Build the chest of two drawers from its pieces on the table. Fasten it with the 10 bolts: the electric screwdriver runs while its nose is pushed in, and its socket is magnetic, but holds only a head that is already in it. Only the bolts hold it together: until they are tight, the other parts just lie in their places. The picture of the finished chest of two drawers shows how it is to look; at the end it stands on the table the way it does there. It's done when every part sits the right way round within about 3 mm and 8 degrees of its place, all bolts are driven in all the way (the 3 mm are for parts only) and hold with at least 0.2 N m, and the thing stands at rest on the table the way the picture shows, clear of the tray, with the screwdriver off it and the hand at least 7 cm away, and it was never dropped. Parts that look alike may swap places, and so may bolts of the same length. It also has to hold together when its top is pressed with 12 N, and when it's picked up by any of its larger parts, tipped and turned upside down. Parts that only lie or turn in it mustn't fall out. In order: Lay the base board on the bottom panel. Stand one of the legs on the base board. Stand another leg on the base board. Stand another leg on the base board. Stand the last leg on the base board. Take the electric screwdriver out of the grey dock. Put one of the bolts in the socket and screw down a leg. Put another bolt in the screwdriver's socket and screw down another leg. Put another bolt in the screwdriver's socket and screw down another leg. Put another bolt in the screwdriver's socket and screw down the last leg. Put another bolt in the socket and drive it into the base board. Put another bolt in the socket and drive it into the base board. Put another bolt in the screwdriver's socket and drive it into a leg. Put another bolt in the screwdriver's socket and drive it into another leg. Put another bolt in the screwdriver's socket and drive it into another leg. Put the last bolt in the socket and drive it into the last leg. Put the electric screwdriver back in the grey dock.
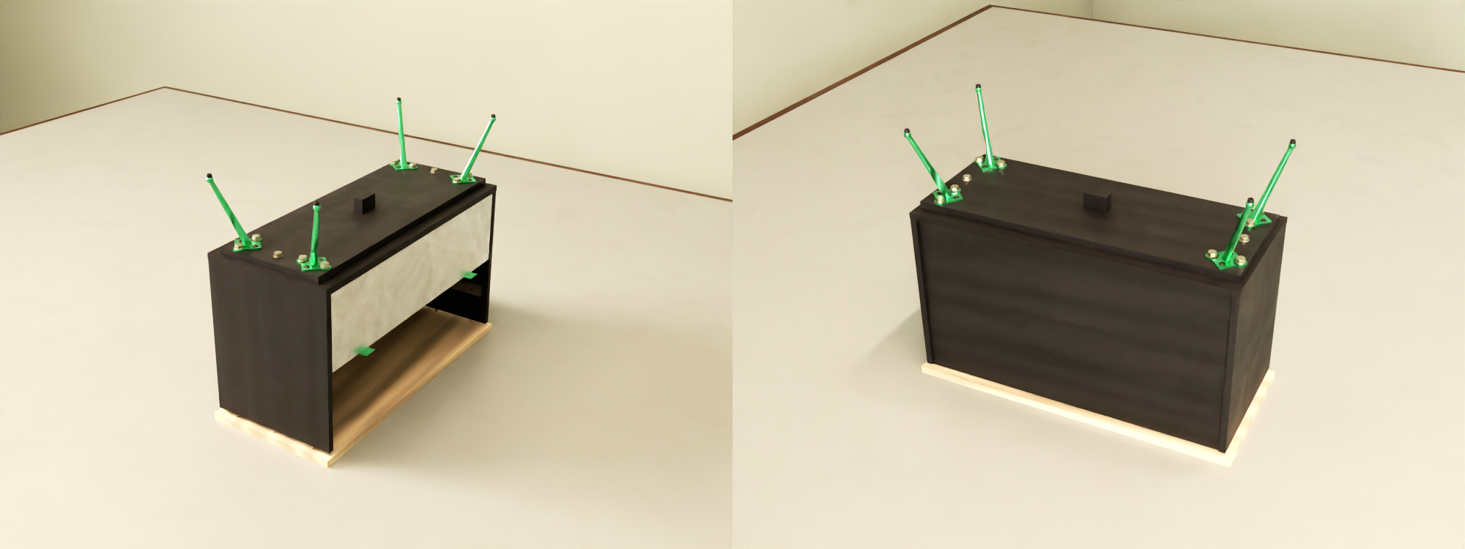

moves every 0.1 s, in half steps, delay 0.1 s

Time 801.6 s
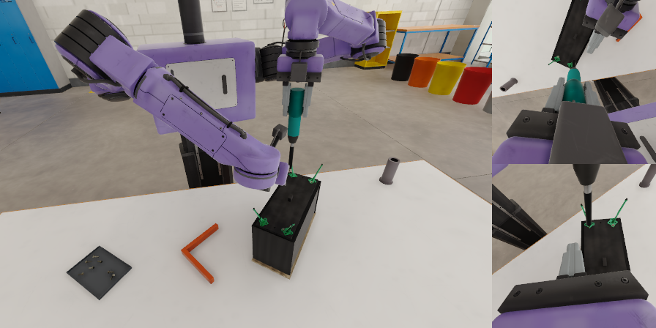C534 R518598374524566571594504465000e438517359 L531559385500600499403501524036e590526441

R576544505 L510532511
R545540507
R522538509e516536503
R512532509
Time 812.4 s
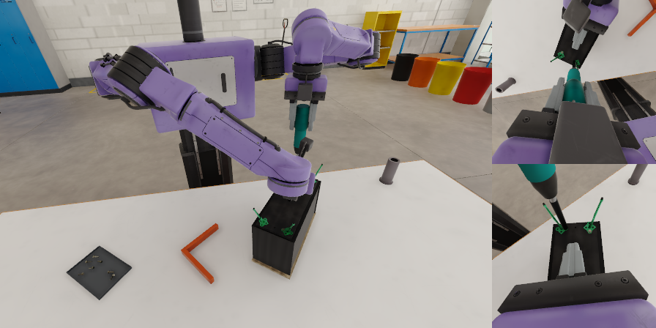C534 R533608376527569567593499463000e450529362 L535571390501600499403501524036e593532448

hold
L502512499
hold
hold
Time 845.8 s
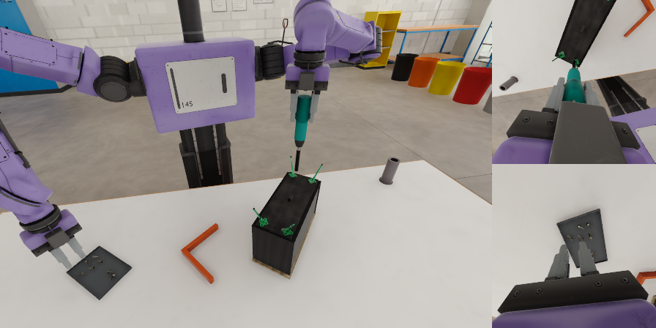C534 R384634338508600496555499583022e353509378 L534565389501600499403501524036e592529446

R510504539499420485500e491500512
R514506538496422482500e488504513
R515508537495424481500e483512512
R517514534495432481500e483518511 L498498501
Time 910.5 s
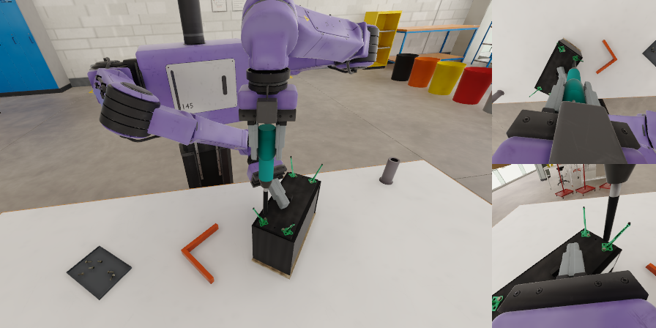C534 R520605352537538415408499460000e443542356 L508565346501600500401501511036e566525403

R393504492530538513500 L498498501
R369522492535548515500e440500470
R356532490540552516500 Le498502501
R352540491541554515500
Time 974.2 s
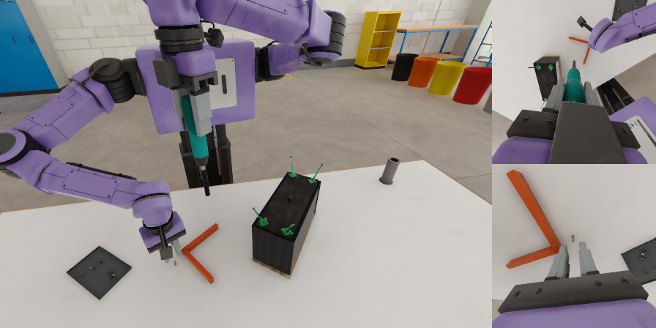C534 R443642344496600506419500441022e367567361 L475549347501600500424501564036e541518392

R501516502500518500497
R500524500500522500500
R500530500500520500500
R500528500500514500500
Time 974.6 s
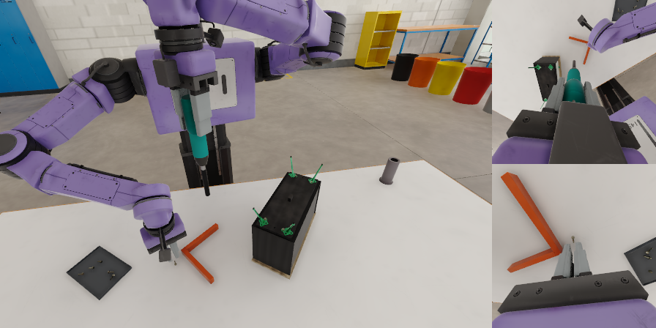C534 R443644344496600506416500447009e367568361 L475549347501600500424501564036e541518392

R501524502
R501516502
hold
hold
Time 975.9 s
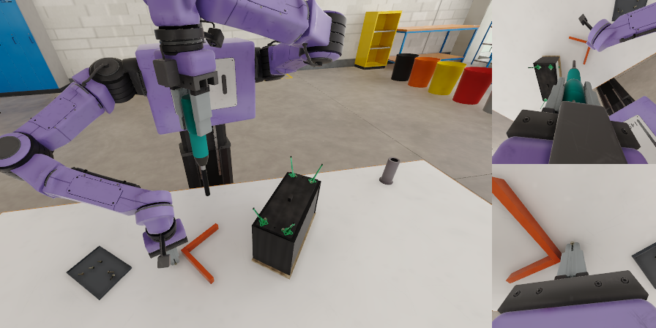C534 R444648344497600506412500452002e368569362 L475549347501600500424501564036e542518392

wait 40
R498484501 L494482502500498500500
R499460503e491488499 L488466502500494500500
R499442504503510501500 L486466503
R501440508505522502500 L486482503498494501500
R504454511511542502500 L492496503498496501500
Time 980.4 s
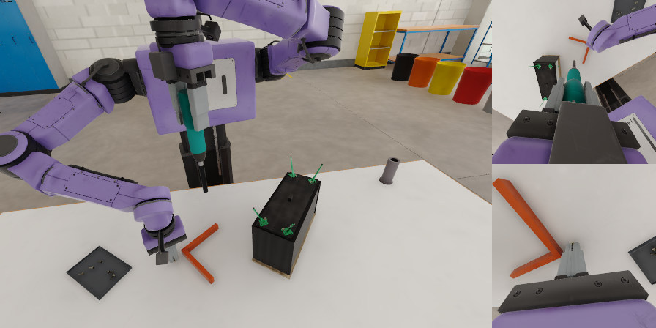C534 R443644344497600506412500453002e367568362 L474546347501600500422501563036e540516393

R510472516517558505500 L497502499
R512486517519570506500e508496493 L499500498500498500500
R512490517522574507500
R513492519522576507500
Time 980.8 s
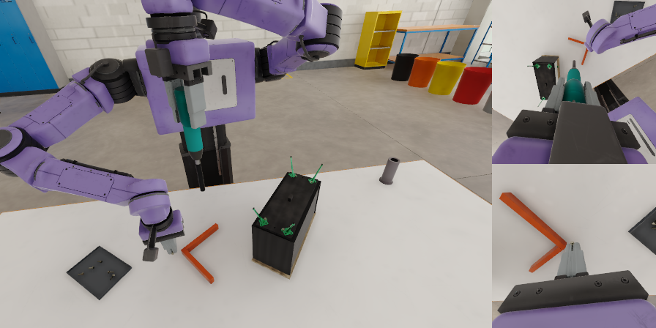C534 R444638346497599514403501478002e367565360 L473546347500600499421501561036e539515393

R513490519522578509500
R515490518523578511500e505498496 L501498502
R516490515523578511500
R516490515524576513500
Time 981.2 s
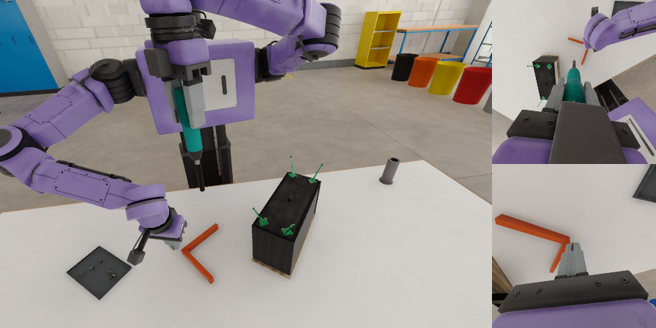C534 R446637349501596526402496519002e368564359 L473546347501600499421501561036e539515393

R516488515524576515500
R516486514526576518500e505496496
R519484512528574518500
R521482512528574520500
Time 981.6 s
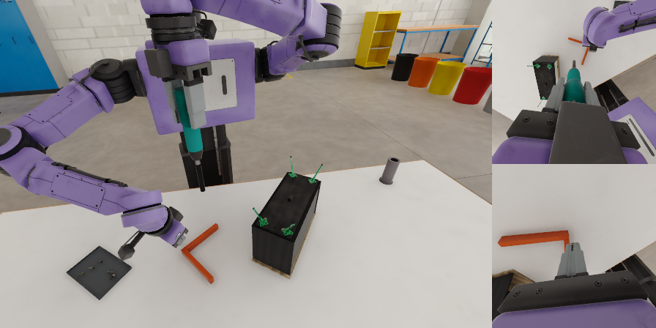C534 R449635352507593537419484556002e368563359 L473546347501600499421501561036e539515393

R521480512529572521500
R521476512532572523500
R520474510532570525500e504494494
R522472509534570524500
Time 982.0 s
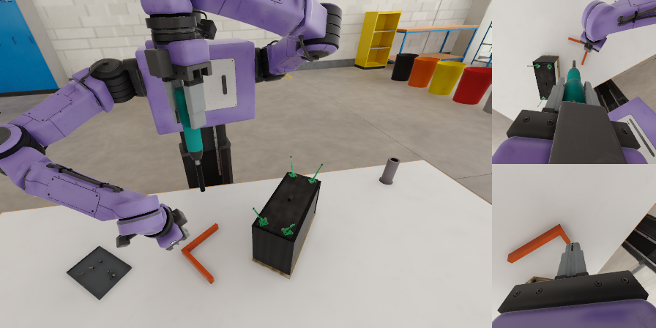C534 R452632354514587547449466579002e369562358 L473546347501600499421501561036e539515393

R522472509535568526500
R524472506535568528500
R524470506536566530500
R525470504539566531500e507492495
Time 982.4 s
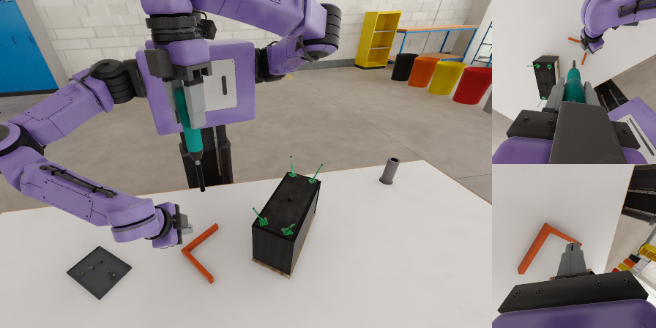C534 R455628355522580556486446583002e370561357 L473546347501600499421501561036e539515393

R526466501539564531500
R526466501541564532500
R526464501543562531500
R526464501544560533500
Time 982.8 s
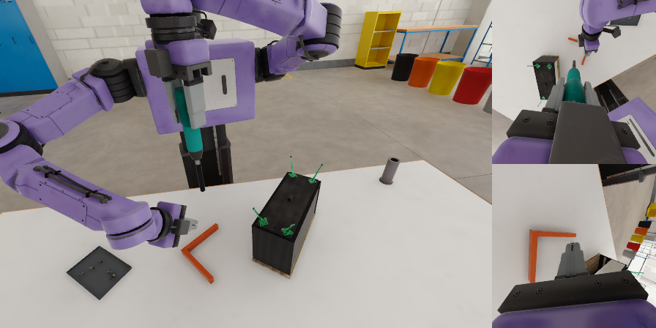C534 R460623356530572563524431568002e371559356 L473546347501600499421501561036e539515393

R525464499546558532500e503492497
R524464496546556534500
R525462493549556536500
R524460491549554536500
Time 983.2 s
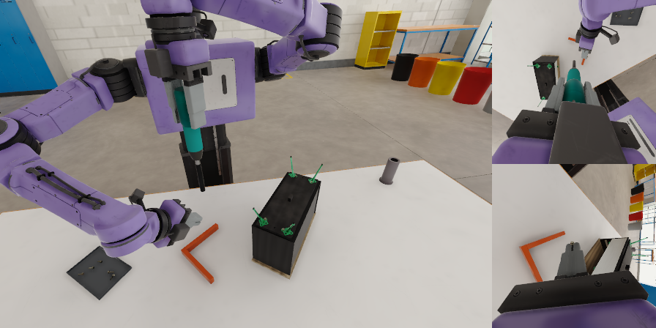C534 R464617355539562568555425537002e372557355 L473546347501600499421501561036e539515393

R524460491551552537500
R524458489553550536500e505494496
R523458487556548537500
R522456486556546537500
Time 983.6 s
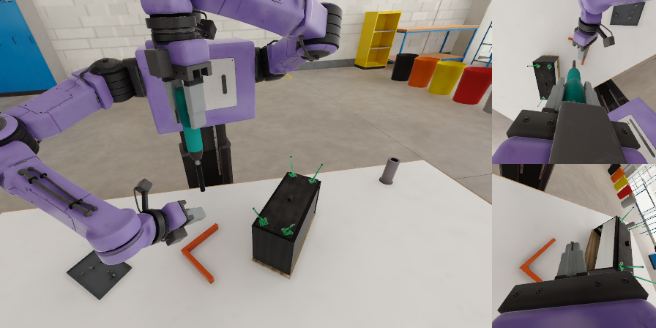C534 R468611354548551571574433498002e373555354 L473546347501600499421501561036e539515393

R520454484558544537500
R520452484560542536500
R519452482560540536500
R519452482560536536500e503494497
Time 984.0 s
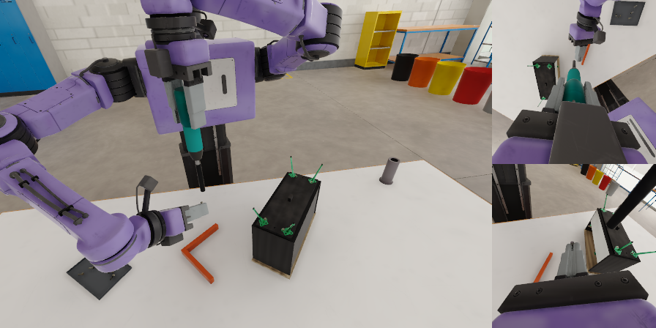C534 R471604351557539572581456461002e373553353 L473546347501600499421501561036e539515393

R519456481557534535500
R515462484551528529500
R514466486540524524500
R509478490527516516500
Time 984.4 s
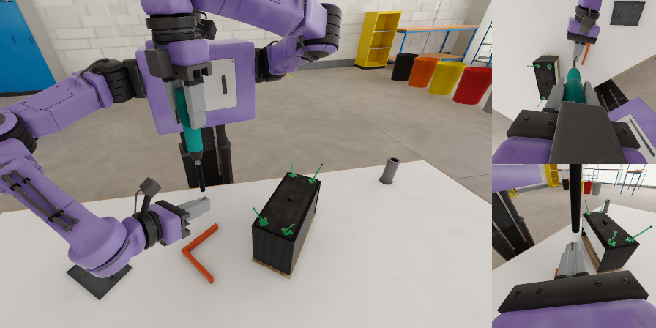C534 R474597348564528572576487437002e374552353 L473546347501600499421501561036e539515393

R505486496
hold
R500498500502502499500
hold
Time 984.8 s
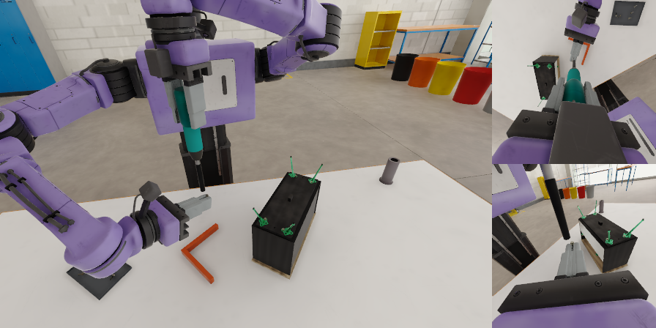C534 R475594347567524570572500431002e374551353 L473546347501600499421501561036e539515393

hold
hold
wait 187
L504502501
L509508501
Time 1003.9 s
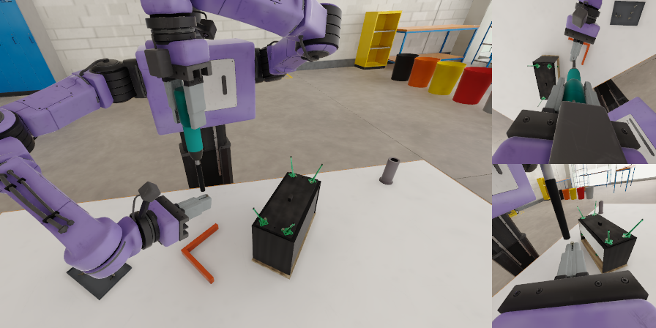C534 R475594346568523570572500431002e374551353 L473546347501600499421501561036e539515393

L511514502
L510518503e511518496
R501498502 L505514502
L502510499
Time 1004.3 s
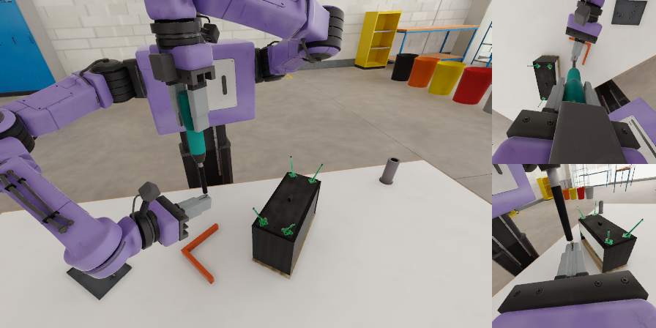C534 R475594346568523570572500431002e374551353 L475548347501600499421501561036e541517393

L500504500
hold
L501500502500498500500
R500498500 L501500502500494500500
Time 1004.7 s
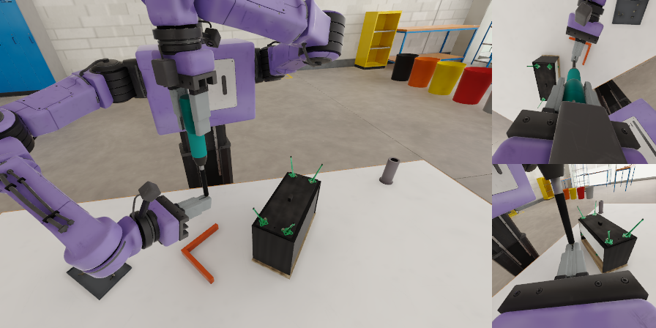C534 R475594347568524570572500431002e373551353 L475549347500600499421501561036e541518392

L501500502500488500500
R502496499 L500500500500482500500
R500498500 L498498501500488500500
R498498501 L501498502500500500500
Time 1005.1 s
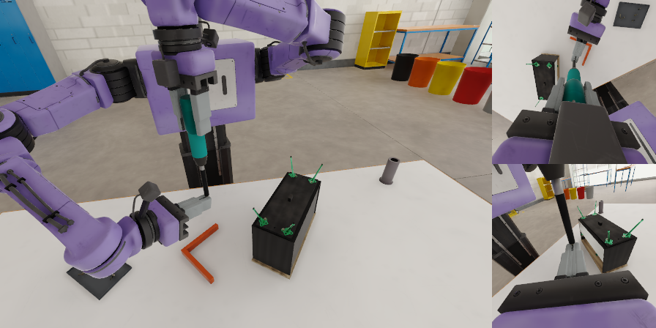C534 R475594346567524570572500431002e374551353 L475550347501600499417501556036e541517392

R500498500 L501500502500514500500
L501500502500522500500
L501500502500524500500
R501500502 L498498501500524500500e498514494
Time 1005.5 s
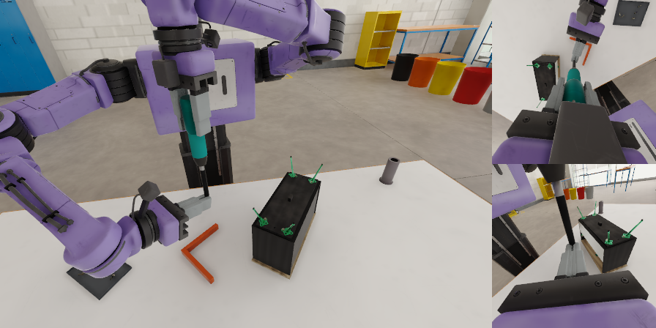C534 R475594346568523570572500431002e373551353 L475550347501600499421501561036e541518392

L498498501502512499500
R501500502 L498496501502498499500
L500496500501490502500
hold
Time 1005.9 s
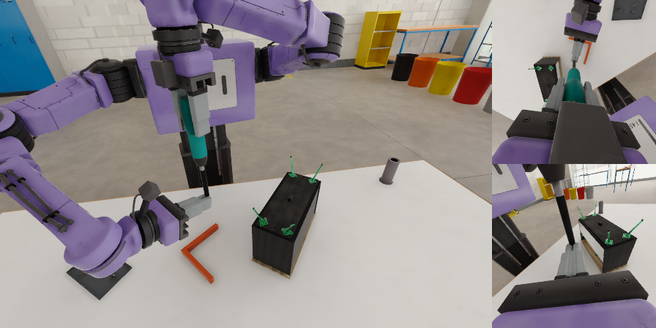C534 R475594346568523570572500431002e374551353 L475550347501600499424501565036e541519392

L501496502
hold
hold
hold
hold
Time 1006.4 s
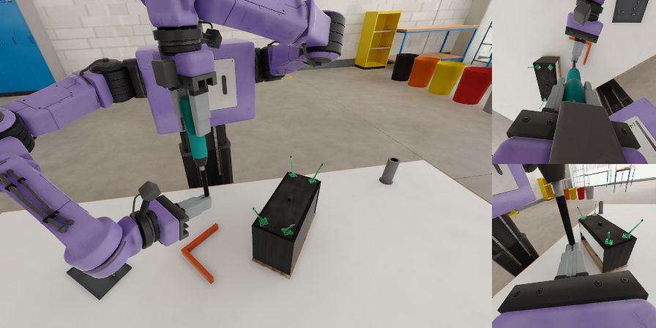C534 R475594346568523570572500431002e374551353 L475550347501600499423501563036e541518392

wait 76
R500502500500500500515
R500502500500500500510
hold
hold
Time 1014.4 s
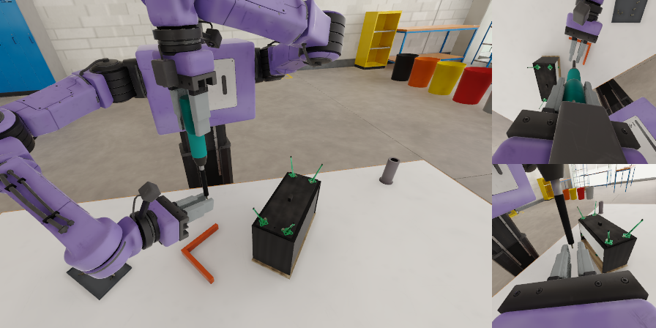C534 R475594346568523570572500431011e374551353 L475549347500600499423501563036e541518392

R497496497
R481490481
R470488470496496499500 L506500504
R476492475482484496500 L523502515499500498500
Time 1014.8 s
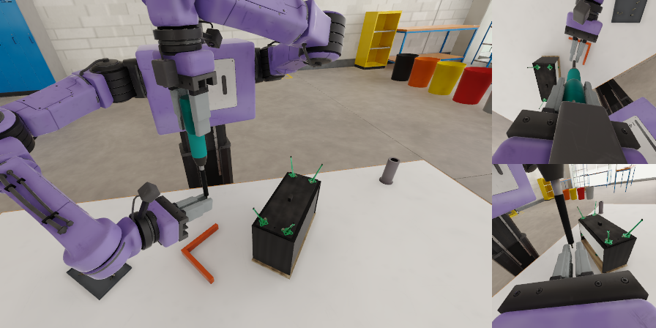C534 R475594346567523570572500431012e374551353 L475550347500600499423501563036e541518392

R493498492467470491500 L544506527497500499500e550508516
R512506510454458485500 L571508543
R525510521446450481500e548494481 L592510554497500499500
R528512524444446480500 L604512565497500499500
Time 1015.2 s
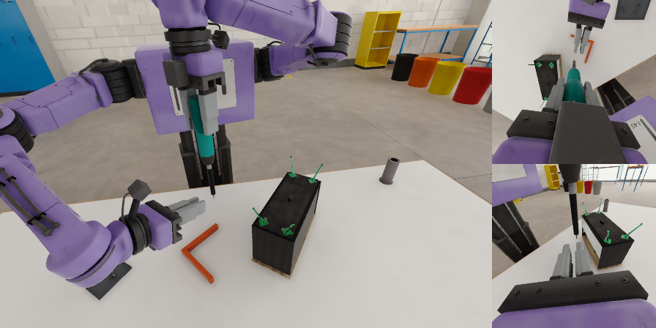C534 R472593343560530574580488441012e376549351 L480551350501600498423502563036e547519394

R530514523441446479500 L610514569e610518563
R527512522443444478500e551488484 L610514571499500498500
R527512522445444477500 L612516570
R527512522448442478500 L613518572
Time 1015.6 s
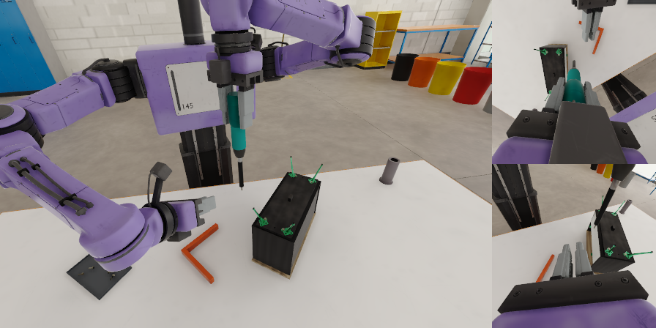C534 R477595348540550576590462478012e386547348 L498553361501600496423503563036e568523406

R527512522449440478500 L615518571e591524595
R528510520449438478500e550488491 L614518574
R528510520451436477500 L614518576504500499500
R528512520453436476500 L614518574
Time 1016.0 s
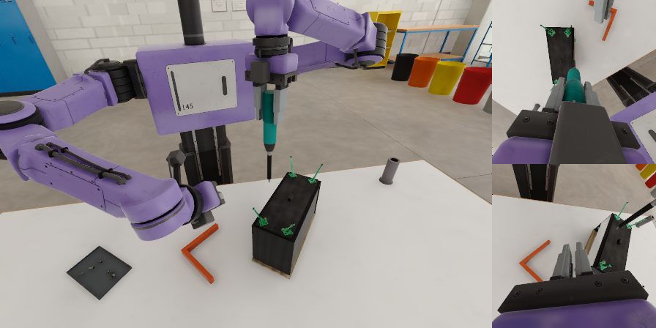C534 R481597351525565572586451514012e392545346 L514556371501600496423504563036e579526417

R528510518456434478500 L610516571504500501500
R528510518458434477500e545496496 L603518563
R528510518458432479500 L587526554505500502500
R530510517459430481500 L562536535
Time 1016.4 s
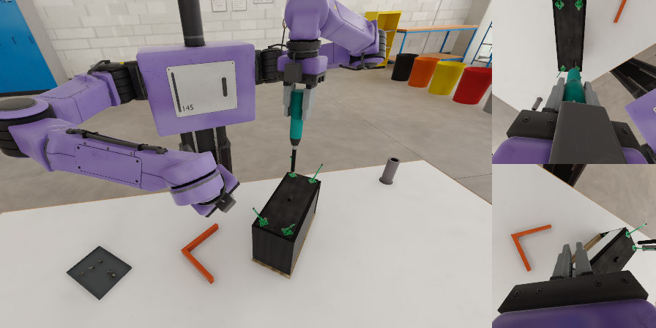C534 R485599354511579560568450554012e400544346 L532559382501600498423503563036e589531436

R529508515461430480500e545500501 L535540519
R528508513462430482500 L513530508e509514520
R528510513463430481500e539508501
R530506513464428483500
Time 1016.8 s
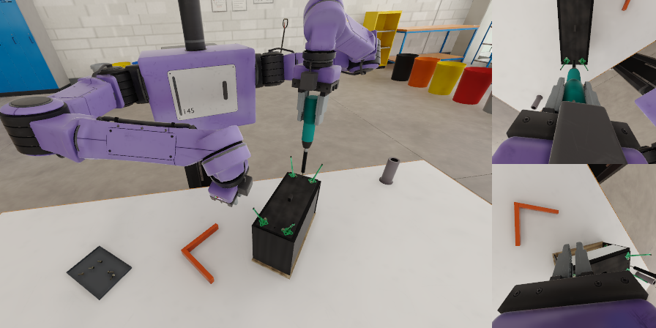C534 R489601356500590543536459584012e407544346 L539565386500600499423501563036e592537445

R533508514464428483500
R534506513465428485500e538510505
R534506513463426486500 Le503500501
R534504511464426488500e534514507
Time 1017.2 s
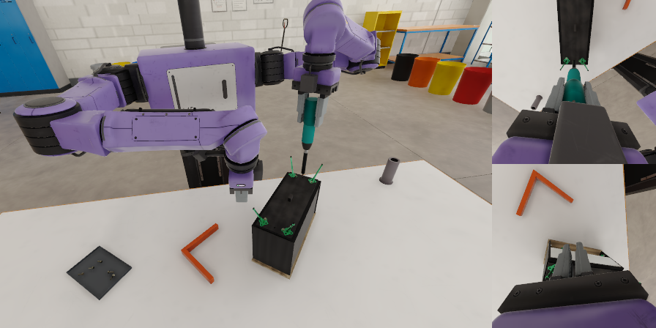C534 R494602358496597524497476597012e413545346 L540566386501600499423501563036e592537445

R534502513464426488500 Le503492501
R534504513464426489500e531516508
R534502513464426489500 Le503494501
R537504514465428491500
